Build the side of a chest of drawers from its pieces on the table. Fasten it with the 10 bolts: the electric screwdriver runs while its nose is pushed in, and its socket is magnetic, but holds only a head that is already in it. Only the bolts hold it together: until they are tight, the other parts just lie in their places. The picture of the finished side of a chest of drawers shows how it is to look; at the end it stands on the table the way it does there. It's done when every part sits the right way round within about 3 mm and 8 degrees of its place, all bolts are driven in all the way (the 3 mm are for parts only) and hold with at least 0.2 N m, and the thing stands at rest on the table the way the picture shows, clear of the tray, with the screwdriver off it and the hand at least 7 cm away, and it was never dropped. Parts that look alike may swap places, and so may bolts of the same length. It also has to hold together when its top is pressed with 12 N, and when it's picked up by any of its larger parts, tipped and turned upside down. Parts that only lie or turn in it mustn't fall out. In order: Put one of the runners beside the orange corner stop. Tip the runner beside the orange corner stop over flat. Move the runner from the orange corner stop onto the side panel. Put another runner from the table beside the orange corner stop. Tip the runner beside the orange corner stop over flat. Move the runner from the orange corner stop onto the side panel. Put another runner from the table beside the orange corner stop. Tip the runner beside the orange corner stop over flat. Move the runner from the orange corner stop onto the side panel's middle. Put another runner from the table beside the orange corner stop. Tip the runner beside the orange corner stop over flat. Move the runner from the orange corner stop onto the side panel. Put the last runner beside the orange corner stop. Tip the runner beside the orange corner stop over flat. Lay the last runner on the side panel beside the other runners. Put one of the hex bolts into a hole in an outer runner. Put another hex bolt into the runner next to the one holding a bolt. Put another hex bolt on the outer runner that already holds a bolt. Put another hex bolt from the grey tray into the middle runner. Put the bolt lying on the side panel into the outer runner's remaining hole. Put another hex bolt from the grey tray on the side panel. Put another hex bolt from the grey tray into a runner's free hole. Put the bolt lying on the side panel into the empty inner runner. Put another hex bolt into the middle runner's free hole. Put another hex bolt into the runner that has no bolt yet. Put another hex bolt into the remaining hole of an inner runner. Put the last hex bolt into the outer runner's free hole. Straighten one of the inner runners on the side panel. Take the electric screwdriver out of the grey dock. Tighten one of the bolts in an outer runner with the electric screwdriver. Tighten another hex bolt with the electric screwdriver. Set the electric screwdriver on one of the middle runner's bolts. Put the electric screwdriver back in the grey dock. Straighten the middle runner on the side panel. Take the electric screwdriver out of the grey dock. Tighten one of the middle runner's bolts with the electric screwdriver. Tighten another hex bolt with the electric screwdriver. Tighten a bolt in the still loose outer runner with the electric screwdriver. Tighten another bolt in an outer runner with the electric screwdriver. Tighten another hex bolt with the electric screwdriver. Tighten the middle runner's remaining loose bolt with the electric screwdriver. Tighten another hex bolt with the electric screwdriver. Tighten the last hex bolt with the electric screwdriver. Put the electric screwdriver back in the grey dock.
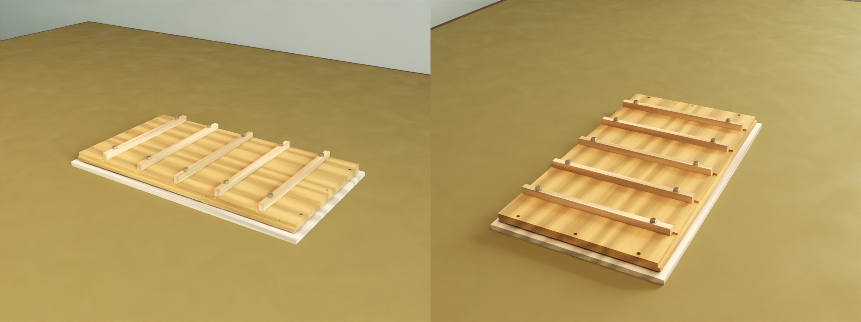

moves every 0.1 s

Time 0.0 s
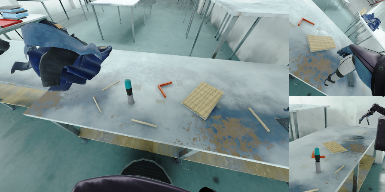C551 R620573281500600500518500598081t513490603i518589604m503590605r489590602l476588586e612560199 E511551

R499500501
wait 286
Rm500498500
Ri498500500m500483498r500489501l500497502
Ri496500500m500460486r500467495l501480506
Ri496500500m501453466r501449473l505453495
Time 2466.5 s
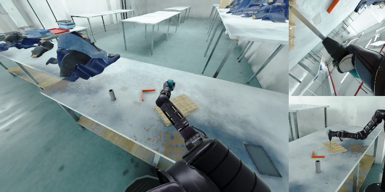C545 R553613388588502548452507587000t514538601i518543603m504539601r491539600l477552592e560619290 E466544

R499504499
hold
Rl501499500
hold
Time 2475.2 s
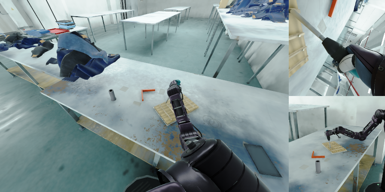C545 R565622395580542543449507586000t514538601i518543603m504539601r491540600l477552592e553619294 E466544

R501496500t506521489
R500495499
hold
hold
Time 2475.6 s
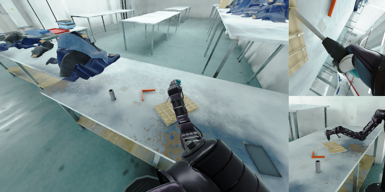C545 R565621395580542544449507586000t515538601i518543603m504539601r491540600l477552591e554619294 E466544

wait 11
Rl501499500
hold
R499496499
R499492498
R496488497500500500500
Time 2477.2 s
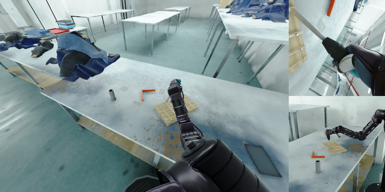C545 R565620395580542544449507586000t515538601i518543603m504539601r491540600l478552592e554619294 E466544

R490487493502500497500
R483487490504500494500
R476489486505500491500
R473491485505500489500
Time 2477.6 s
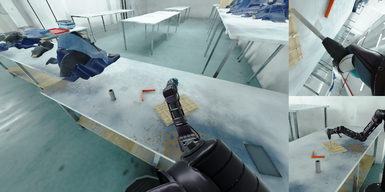C545 R557615391583531546450507586000t515538601i518543603m504539601r491540600l478552592e551621292 E466544

R472491485506500488500
R472492485506500488500
R472493485506500489500t506521489
R474493485506500489500
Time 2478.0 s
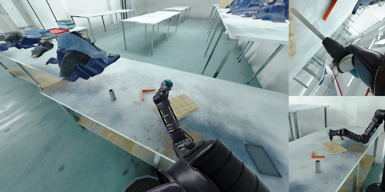C545 R547612386587514548451508587000t515538601i518543603m504539601r491540600l478552592e546625287 E466544

R478493486506500490500
R484494489505501493500
R491496494502501496500
hold
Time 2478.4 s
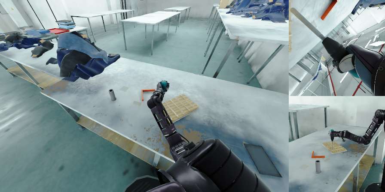C545 R541609382588501548452508587000t515538601i518543603m504539601r491540600l478552592e542627284 E466544

hold
hold
Rl499500500
hold
hold
Rl501499500
hold
hold
Rl500499500
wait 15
Ri498480489
hold
hold
hold
Ri499479488
Rt506520490
hold
